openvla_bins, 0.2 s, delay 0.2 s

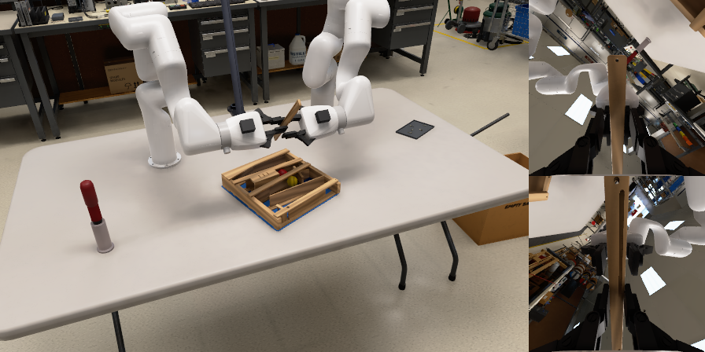R 38 -147 1269, 94 -21 26, -26 -95 19, 19. L 72 -146 1321, -95 21 -25, 26 95 -20, 35. Camera 833, -4 -84 -53

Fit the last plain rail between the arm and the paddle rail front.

128 128 128 128 128 128 24 128 128 128 128 128 128 26
